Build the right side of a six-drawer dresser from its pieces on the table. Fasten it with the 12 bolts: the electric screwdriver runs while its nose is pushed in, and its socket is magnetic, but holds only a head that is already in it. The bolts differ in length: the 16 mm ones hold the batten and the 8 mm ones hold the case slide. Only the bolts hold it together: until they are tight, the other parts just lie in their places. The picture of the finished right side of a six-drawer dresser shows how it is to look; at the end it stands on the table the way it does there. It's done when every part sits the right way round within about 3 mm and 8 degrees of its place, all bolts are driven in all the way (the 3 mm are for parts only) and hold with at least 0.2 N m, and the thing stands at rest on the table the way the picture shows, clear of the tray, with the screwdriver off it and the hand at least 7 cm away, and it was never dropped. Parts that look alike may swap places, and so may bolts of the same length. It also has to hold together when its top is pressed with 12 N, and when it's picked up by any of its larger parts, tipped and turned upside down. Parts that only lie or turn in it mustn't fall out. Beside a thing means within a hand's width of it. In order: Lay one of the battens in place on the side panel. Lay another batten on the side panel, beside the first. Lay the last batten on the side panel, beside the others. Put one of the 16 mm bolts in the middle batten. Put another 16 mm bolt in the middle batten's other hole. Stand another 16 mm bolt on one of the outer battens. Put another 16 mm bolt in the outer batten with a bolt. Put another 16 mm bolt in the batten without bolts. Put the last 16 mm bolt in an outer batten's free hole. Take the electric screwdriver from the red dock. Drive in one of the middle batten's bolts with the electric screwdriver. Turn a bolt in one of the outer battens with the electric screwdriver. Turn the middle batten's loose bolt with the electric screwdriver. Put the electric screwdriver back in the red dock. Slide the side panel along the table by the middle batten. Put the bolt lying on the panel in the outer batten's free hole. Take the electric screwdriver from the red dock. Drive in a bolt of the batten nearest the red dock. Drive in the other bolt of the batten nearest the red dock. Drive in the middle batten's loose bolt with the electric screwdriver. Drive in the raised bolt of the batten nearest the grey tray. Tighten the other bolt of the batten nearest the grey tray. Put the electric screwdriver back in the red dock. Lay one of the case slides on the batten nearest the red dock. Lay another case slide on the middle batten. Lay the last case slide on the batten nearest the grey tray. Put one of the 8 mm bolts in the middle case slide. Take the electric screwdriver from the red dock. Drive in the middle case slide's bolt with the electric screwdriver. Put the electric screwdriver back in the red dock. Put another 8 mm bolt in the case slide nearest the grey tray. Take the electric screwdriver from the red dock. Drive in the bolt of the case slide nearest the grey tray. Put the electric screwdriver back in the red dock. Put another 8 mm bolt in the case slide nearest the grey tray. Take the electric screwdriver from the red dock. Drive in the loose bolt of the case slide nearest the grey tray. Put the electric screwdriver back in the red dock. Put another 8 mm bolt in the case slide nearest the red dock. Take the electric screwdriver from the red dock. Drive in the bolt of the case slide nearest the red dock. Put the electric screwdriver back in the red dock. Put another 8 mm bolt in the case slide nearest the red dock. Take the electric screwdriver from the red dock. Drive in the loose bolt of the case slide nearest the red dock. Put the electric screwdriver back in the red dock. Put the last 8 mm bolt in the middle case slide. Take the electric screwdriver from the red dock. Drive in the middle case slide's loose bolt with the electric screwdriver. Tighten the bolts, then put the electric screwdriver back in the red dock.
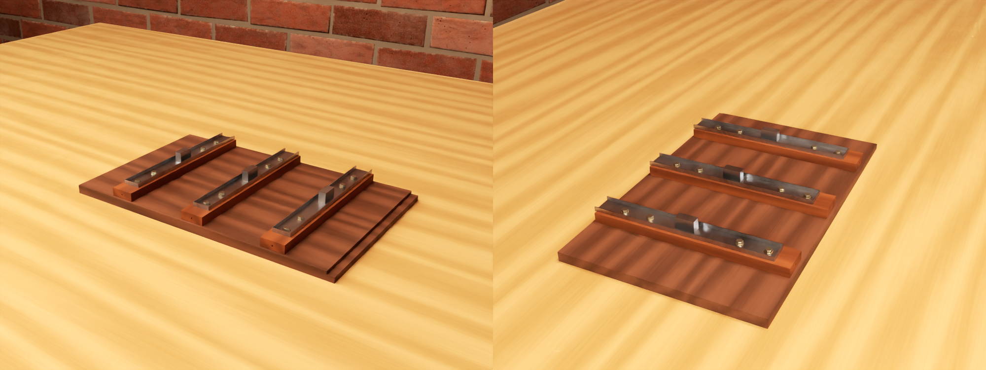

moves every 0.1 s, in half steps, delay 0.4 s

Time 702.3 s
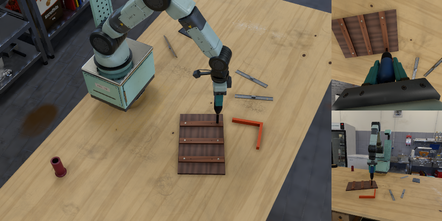C550 R534824533500600500500500600036e483704550

hold
R500506500
hold
hold
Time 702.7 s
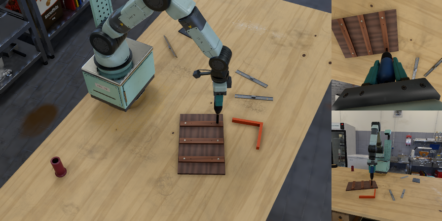C550 R534824533500600500500500600036e483704550

R500506500
hold
R500508500
hold
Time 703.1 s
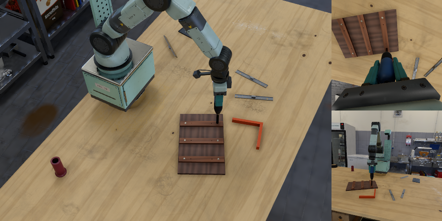C550 R534824533500600500500500600036e483704550

R500506500
hold
hold
R500506500
